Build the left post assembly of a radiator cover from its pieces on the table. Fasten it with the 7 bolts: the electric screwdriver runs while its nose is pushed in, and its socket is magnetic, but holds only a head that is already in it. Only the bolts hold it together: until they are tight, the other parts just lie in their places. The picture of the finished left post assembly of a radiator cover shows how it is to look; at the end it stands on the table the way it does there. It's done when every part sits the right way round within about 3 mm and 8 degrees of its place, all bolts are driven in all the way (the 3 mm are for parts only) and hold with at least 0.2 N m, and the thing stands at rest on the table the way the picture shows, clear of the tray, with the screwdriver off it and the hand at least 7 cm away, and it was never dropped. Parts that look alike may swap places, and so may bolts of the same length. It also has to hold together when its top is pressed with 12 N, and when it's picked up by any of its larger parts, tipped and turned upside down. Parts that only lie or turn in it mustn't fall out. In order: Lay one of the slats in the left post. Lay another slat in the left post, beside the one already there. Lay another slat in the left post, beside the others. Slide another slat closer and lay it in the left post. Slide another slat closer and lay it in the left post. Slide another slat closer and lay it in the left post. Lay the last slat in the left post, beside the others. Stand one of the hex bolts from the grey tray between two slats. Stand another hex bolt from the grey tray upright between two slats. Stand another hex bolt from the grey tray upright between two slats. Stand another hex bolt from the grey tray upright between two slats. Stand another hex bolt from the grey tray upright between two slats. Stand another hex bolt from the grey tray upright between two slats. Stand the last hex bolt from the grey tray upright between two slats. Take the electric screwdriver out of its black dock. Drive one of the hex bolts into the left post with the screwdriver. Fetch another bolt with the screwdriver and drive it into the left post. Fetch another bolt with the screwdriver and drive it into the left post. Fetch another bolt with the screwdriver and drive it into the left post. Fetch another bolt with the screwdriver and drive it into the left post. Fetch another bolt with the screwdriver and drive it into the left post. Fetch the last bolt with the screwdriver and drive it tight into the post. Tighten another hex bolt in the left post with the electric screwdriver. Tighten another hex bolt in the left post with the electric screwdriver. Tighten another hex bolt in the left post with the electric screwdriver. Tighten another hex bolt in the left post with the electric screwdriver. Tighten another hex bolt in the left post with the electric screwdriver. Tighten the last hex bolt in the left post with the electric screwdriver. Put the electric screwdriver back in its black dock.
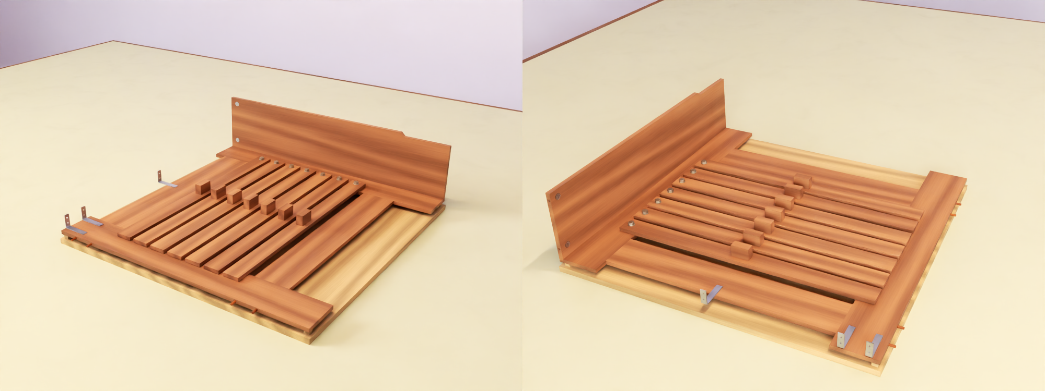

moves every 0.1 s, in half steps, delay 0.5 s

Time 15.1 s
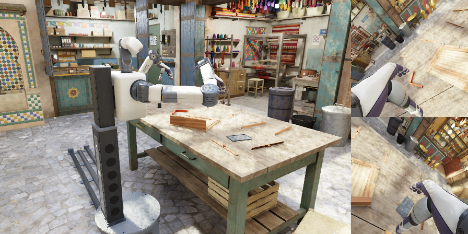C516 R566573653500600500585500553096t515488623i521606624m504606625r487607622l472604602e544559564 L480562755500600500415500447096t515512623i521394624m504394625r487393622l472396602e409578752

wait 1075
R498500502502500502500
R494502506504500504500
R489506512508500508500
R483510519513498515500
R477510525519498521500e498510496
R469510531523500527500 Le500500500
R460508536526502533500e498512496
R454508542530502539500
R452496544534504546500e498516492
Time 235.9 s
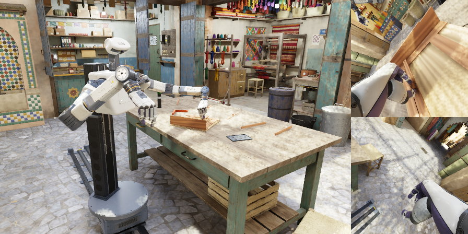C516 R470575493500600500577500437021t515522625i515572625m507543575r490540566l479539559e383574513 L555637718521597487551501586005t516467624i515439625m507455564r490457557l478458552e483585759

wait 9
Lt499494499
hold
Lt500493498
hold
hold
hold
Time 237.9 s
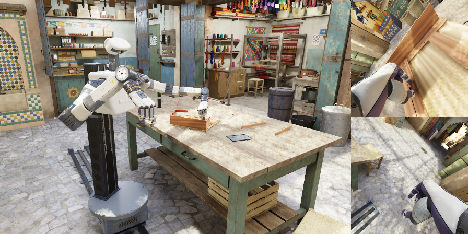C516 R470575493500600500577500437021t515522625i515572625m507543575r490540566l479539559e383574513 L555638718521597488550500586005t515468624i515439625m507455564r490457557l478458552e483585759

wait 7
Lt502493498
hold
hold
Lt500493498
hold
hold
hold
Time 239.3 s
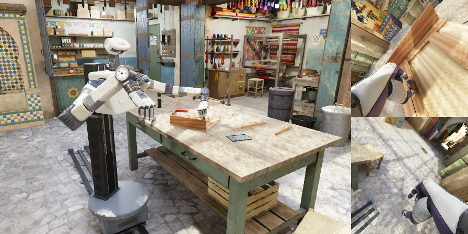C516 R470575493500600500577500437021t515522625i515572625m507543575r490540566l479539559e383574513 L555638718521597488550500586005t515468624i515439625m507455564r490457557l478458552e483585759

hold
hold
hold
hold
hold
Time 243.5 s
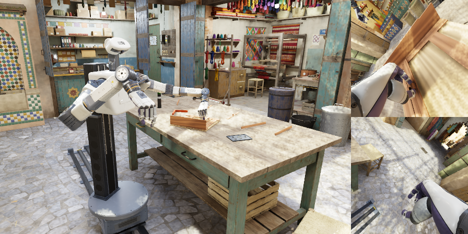C516 R470575493500600500577500437021t515522625i515572625m507543575r490540566l479539559e383574513 L555640718519597488550501587005t515467624i515439625m507455564r490457557l478458552e483586758

hold
hold
hold
hold
hold
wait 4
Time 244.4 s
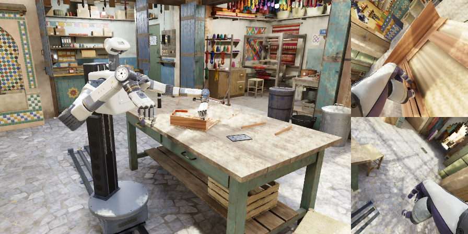C516 R469575493500600500577500437021t515522625i515572625m507543575r490540566l479539559e383574513 L555641718519597487550502587005t515467624i515439625m507455564r490457557l478458552e483587757

hold
hold
hold
hold
hold
hold
hold
hold
hold
hold
hold
hold
hold
hold
hold
hold
hold
hold
hold
hold
hold
hold
Lt502494498
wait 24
L504506500
L506506500
Lt501494499
hold
hold
L502506502
hold
L502506500
Lt501495499
hold
hold
hold
hold
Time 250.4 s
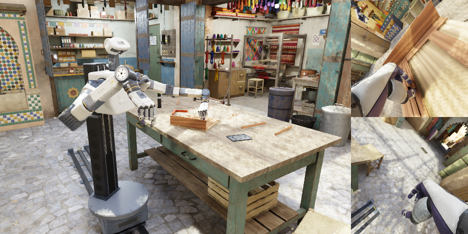C516 R469575493500600500577500437021t515522625i515572625m507543575r490540566l479539559e383574513 L556641718519597487550502587005t516467624i515438625m507455564r490457557l478458552e484587757

hold
hold
hold
hold
Lt500494498
hold
hold
Lt500496499
hold
hold
hold
hold
hold
hold
hold
hold
hold
hold
hold
hold
hold
hold
hold
hold
hold
hold
hold
hold
Lt501496499
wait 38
L502502500
L504502498
hold
L504502498
Lt500498499i500503499
Lt500501500i500499500m500500501r500500501l500500501
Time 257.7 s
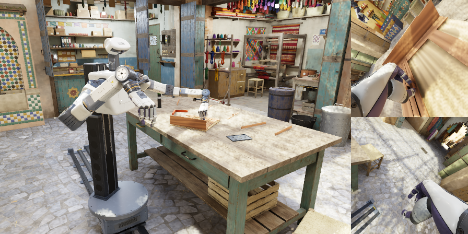C516 R469575493500600500577500437021t515522625i515572625m507543575r490540566l479539559e383574513 L556642718519597487550502587001t516464623i516442625m507455564r490457557l478458552e484587756

Lt499505500i499495500m500501502r500501502l501501502
L500502500t499509500i499492500m500501503r500501503l500501503
Lt499510501i500492500m500501505r500501505l500501504
Lt499510502i500496501m500500506r500501505l500501504
Lt499508502m500500505r500501505l501501504
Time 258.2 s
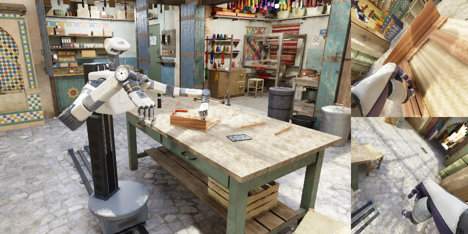C516 R469575493500600500577500437021t515522625i515572625m507543575r490540566l479539559e383574513 L557641718519597487550502587002t516465624i516441625m507455564r490457557l478458552e485587756

Lt500509501i500499500m500500504
Lt500511500i500496500l500501502
Lr500500501
Lt501507500
hold
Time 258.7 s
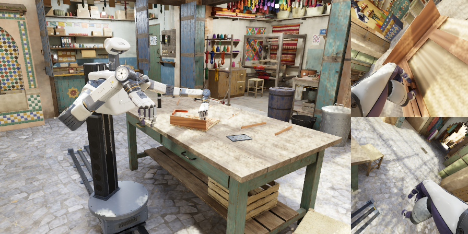C516 R469575493500600500577500437021t515522625i515572625m507543575r490540566l479539559e383574513 L557641717519597487550502587013t515472624i515432625m507456570r490459562l478460556e485587756

L500498500t502502501
L500494500t502500500i500501499
L502486500t501492500i500506499m500500499r500500499l500500499
L500476500t500490499i500507499m500500497r500500497l501500497
L500470500e502482508
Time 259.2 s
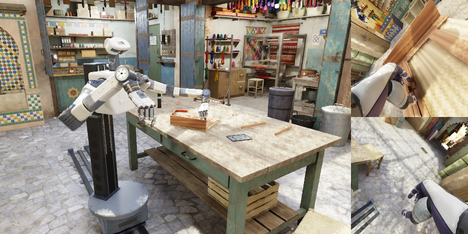C516 R469575493500600500577500437021t515522625i515572625m507543575r490540566l479539559e383574513 L557641717519597487550502587025t514483624i515429626m507456574r490459566l479461559e485587756

L500470500t499500500i500495501m499500502r500500501l500500501
L500478500m499500502l500500502
Lm500500502
Lt500501500m500500501r500500501l500500501
hold
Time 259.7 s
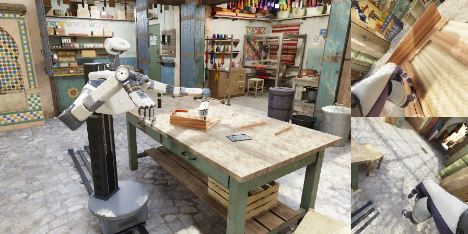C516 R470575493500600500577500437021t515522625i515572625m507543575r490540566l479539559e383574513 L557638718519597487550502587016t515476624i515434624m507456572r490459564l479461558e484586756

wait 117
L500486500
L500464500
L500438500
L500420500
L500408500
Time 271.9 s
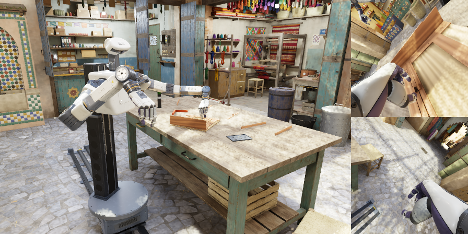C516 R470575493500600500577500437021t515522625i515572625m507543575r490540566l479539559e383574513 L557635717519597487550502587020t515478624i515429626m506456574r490460566l479461559e485584757

L500406500
L500406500
L500408500
L498410500
L498414500
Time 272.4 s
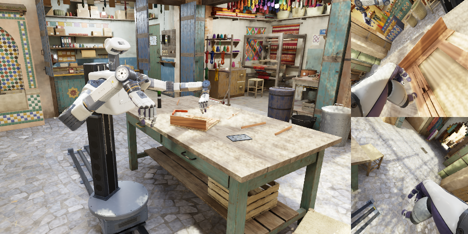C516 R470575493500600500577500437021t515522625i515572625m507543575r490540566l479539559e383574513 L557623718519597487550502587020t515478624i515429626m506456574r490460566l479461559e485580759

L500430500
L502448498e514478491
L502470498
L500486500
hold
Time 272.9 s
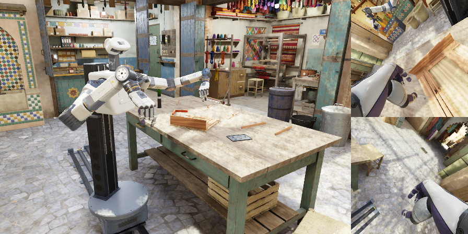C516 R470575493500600500577500437021t515522625i515572625m507543575r490540566l479539559e383574513 L556597718519597487550501587020t515478624i515429626m506456574r490460566l479461559e488574758

hold
hold
hold
hold
B499501500
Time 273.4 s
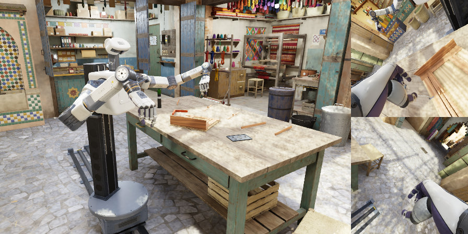C516 R470575493500600500577500437021t515522625i515572625m507543575r490540566l479539559e383574513 L557587717519597487550502587020t515478624i515429626m506456574r490460566l479461559e490570756

B495504502
B488508504
L498500504500500500500 B482512506
B476516507
B471520508
B466524510
B462527512
B458531513
B454534514
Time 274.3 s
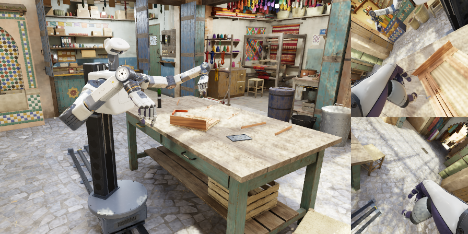C516 R469575498500600500578500437021t515522625i515572625m507543575r490540566l479539559e382574518 L553587723519597488549501587020t515478624i515429626m506456574r490460566l479461559e487570762

B451536515
B448540516
B447542517
B446544518
B444546518
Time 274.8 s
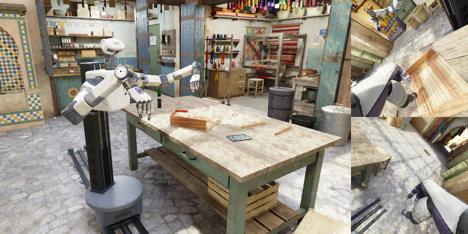C516 R463575522500600500580500441021t515522625i515572625m507543575r490540566l479539559e375574538 L538587750520597489545501589020t515478624i515429626m506456574r490460566l479461559e470570785

B444547518
B446548518
B446549518
B447548518
B450547517
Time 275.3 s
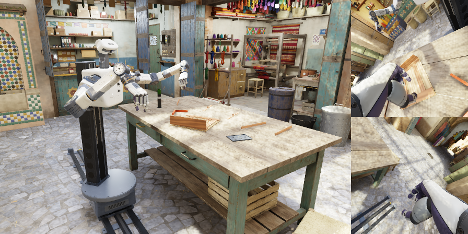C516 R454575557500600500584500446021t515522625i515572625m507543575r490540566l479539559e365574568 L515587790520597490540501592020t515478624i515429626m506456574r490460566l479461559e445570821

B454546516
B456544515
B459541515
B464539514
B467536512
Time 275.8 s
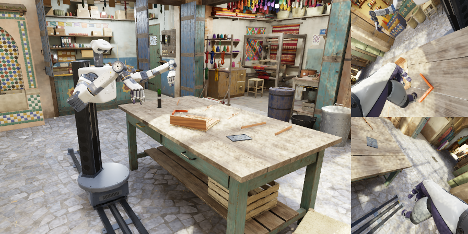C516 R443575598500600500587500451021t515522625i515572625m507543575r490540566l479539559e354574603 L488587834521597491533502594020t515478624i515429626m506456574r490460566l479461559e416570860

B471531510
B476527509
B480523508
B484518506
B489512504
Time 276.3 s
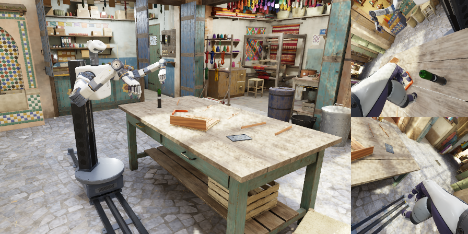C516 R434574633500600500590500457021t515522625i515572625m507543575r490540566l479539559e345574632 L465587871522597492528502596020t515478624i515429626m506456574r490460566l479461559e392570893

B494507502
hold
hold
hold
L500500500
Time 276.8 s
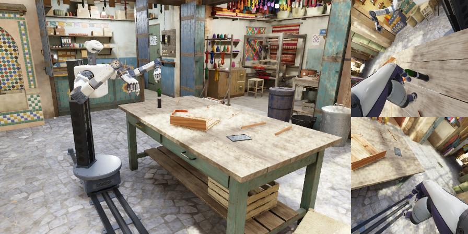C516 R428574653500600500591500459021t515522625i515572625m507543575r490540566l479539559e339574649 L452587892522597493525502597020t515478624i515429626m506456574r490460566l479461559e379570911

hold
hold
hold
hold
hold
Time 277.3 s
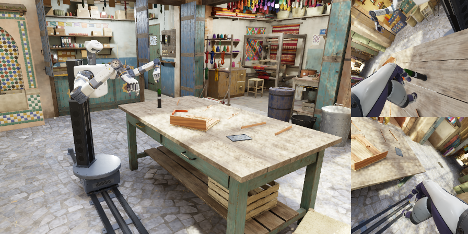C516 R428575654500600500592500460021t515522625i515572625m507543575r490540566l479539559e339574651 L451587894522597493524501597020t515478624i515429626m506456574r490460566l479461559e377570913

hold
hold
hold
R500502500 L500502500
R500510500 L500508500
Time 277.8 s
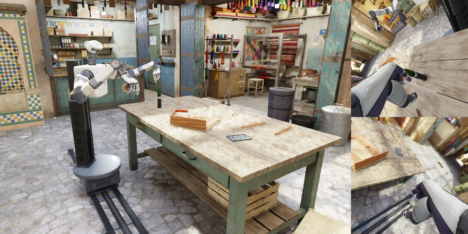C516 R428575655500600500592500460021t515522625i515572625m507543575r490540566l479539559e339574651 L451587894522597493524501597020t515478624i515429626m506456574r490460566l479461559e377570913

R500522500e500522500 L500522500e500522500
R500538500e502542500 L500538500e502542500
R502552500e504556500 L500552500e502556500
R502558500e502560500 L502558500e502560500
R500564500e502566500 L500564500e502566500
R498566500e502570498 L500568500e500570502
R500566500e502568496 L500566500e500568504
R500560500e502562494 L500560500e502562504
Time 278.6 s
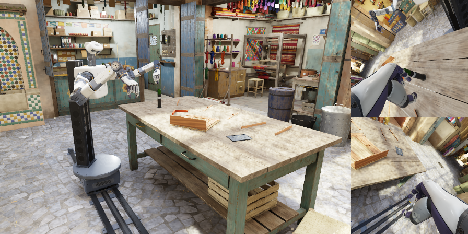C516 R427579655500600500592500460021t515522625i515572625m507543575r490540566l479539559e338579651 L451592894522597493524501597020t515478624i515429626m506456574r490460566l479461559e377574913

R500552500e502552492 L500550500e502554506
R500538500e502540492 L500536500e502540506
R500522500e504524492 L500522500
Le502512506
Re502502496
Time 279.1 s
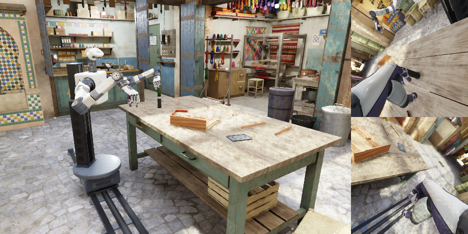C516 R428596655500600500592500460021t515522625i515572625m507543575r490540566l479539559e338595652 L451608894522597493524502597020t515478624i515429626m506456574r490460566l479461559e377591913

hold
hold
hold
hold
hold
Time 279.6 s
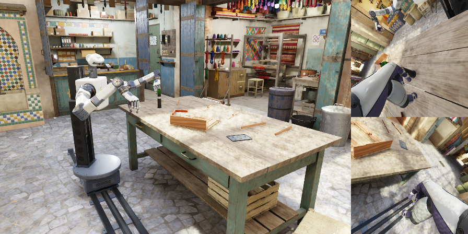C516 R428604655500600500592500460021t515522625i515572625m507543575r490540566l479539559e339605651 L451617894522597493525501597020t515478624i515429626m506456574r490460566l479461559e377600913

hold
hold
hold
hold
hold
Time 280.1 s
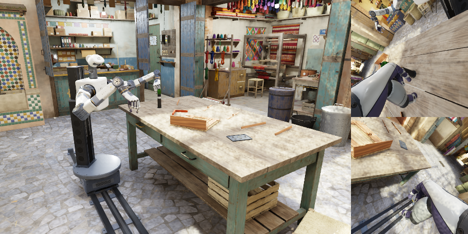C516 R428604655500600500592500460021t515522625i515572625m507543575r490540566l479539559e339604651 L451617894522597493524501597020t515478624i515429626m506456574r490460566l479461559e377599913

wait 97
L500500500500498500500
L504500502498494500500
L508502504496488502500
L514504507494478502500
L516506507492472504500
L518506509490466504500
L519506511488464503500
L521506511488464501500
L522506509488464501500
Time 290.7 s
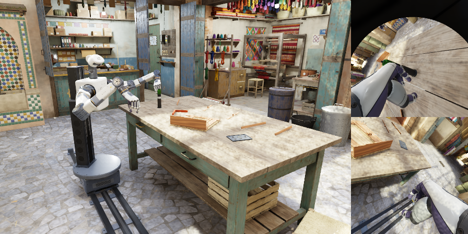C516 R428604655500600500592500460021t515522625i515572625m507543575r490540566l479539559e339604651 L452617894521597493518504598020t515478624i515429626m506456574r490460566l479461559e377599914

L520506509490464504500
L519506511490464504500
L520506509490464502500
L520506509488464501500
L520506509488464503500
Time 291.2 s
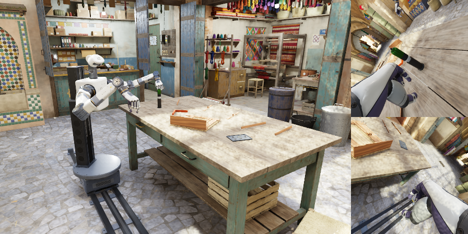C516 R428604655500600500592500460021t515522625i515572625m507543575r490540566l479539559e339604651 L457618897521597490488513598020t515478624i515429626m506456574r490460566l479461559e373600915

L522506509488464503500
L520506509490464502500
L520506509490464502500
L520506509490464502500
L520506509488464503500
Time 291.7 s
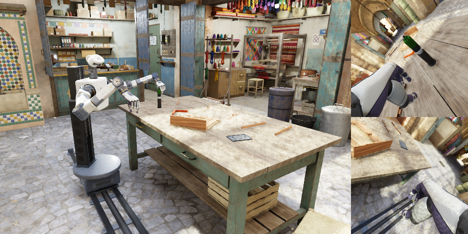C516 R428604655500600500592500460021t515522625i515572625m507543575r490540566l479539559e339604651 L462620899522597487456522587020t515478624i515429626m506456574r490460566l479461559e368601918

L520506509488464503500
L520506509488464501500
L519506511488464501500
L520506509488464501500
L522506509490466502500
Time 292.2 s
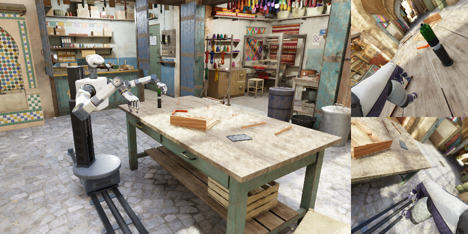C516 R428604655500600500592500460021t515522625i515572625m507543575r490540566l479539559e339604651 L468622901524596485430528566020t515478624i515429626m506456574r490460566l479461559e363600920

L522506509488464501500
L520506509488464501500
L520506509488464501500
L520506509488464501500
L520508509488464503500
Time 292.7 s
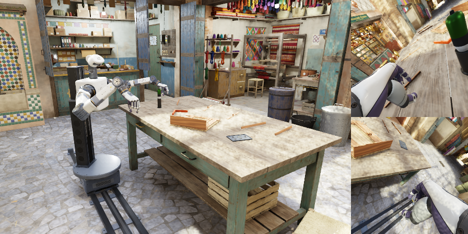C516 R428604655500600500592500460021t515522625i515572625m507543575r490540566l479539559e339604651 L473623903527595483413532537020t515478624i515429626m506456574r490460566l479461559e360599922

L520506509488464501500
L520506509488464501500
L520506507488466501500
L522506507488464501500
L522506509488464501500e518508493
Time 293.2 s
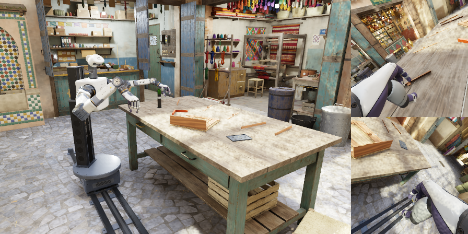C516 R428604655500600500592500460021t515522625i515572625m507543575r490540566l479539559e339604651 L478625906531593482406532504020t515478624i515429626m506456574r490460566l479461559e359598922

Re500500500 L519506511486464501500
L519504511486464499500e521514489
L520506509488464499500
L520510509488464501500
L520504507488464499500
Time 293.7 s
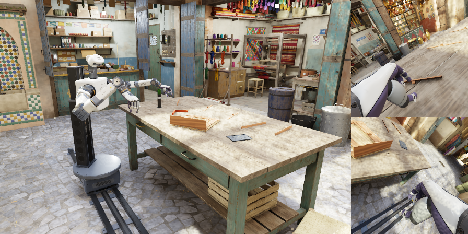C516 R428604655500600500592500460021t515522625i515572625m507543575r490540566l479539559e339604651 L484626908536592482409530471020t515478624i515429626m506456574r490460566l479461559e362601921

L520506507488464499500
L520506509488464499500
L520506509486464501500
L520508507488464501500
L520506507488464501500
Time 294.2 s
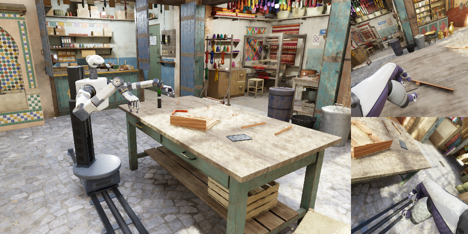C516 R428604655500600500592500460021t515522625i515572625m507543575r490540566l479539559e339604651 L490627911541590484423524440020t515478624i515429626m506456574r490460566l479461559e368604917

L520508507488464501500
L522508509488464499500
L522510509488464499500
L522512507488464501500
L520516507488466501500
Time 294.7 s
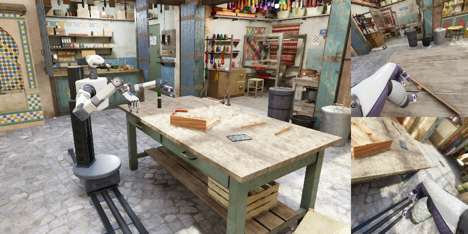C516 R428604655500600500592500460021t515522625i515572625m507543575r490540566l479539559e339604651 L495629913546588487447516417020t515478624i515429626m506456574r490460566l479461559e377609911

L516524505490472500500
L512530505492478500500
L506532502496488500500
L502528500
L500518500
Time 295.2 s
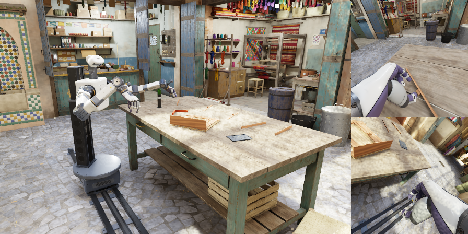C516 R428604655500600500592500460021t515522625i515572625m507543575r490540566l479539559e339604651 L500631915549587492476505403020t515478624i515429626m506456574r490460566l479461559e388611902

hold
hold
hold
hold
hold
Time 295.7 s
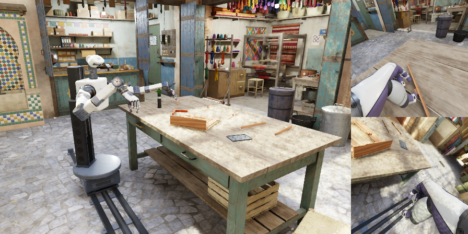C516 R428604655500600500592500460021t515522625i515572625m507543575r490540566l479539559e339604651 L502638916550587495489500401020t515478624i515429626m506456574r490460566l479461559e393613896

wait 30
L498502498
L494506494
L494514494
L498524496
L500526500
L500520500
L500512500
hold
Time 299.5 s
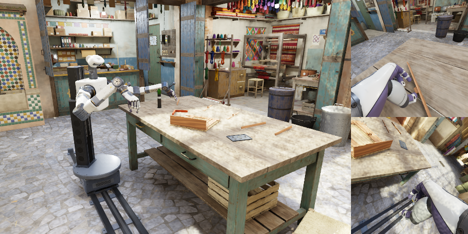C516 R428604655500600500592500460021t515522625i515572625m507543575r490540566l479539559e339604651 L502640915550587495489500401020t515478624i515429626m506456574r490460566l479461559e393614896

L502502500
L504500500
L512500499
L520500497
L526502497
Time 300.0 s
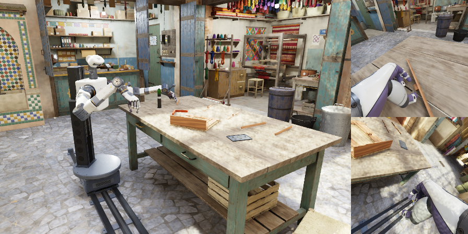C516 R428604655500600500592500460021t515522625i515572625m507543575r490540566l479539559e339604651 L502644915550587495489500401020t515478624i515429626m506456574r490460566l479461559e392616896

L528500497
L528500497
L526498495
L518498497
L508500498
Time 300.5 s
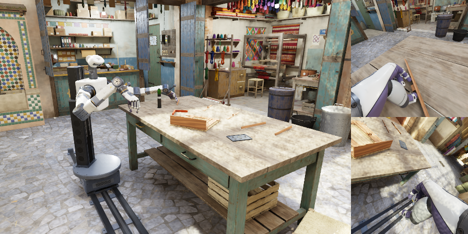C516 R428604655500600500592500460021t515522625i515572625m507543575r490540566l479539559e339604651 L505645915550587494489500401020t515478624i515429626m506456574r490460566l479461559e394615894

hold
hold
hold
hold
hold
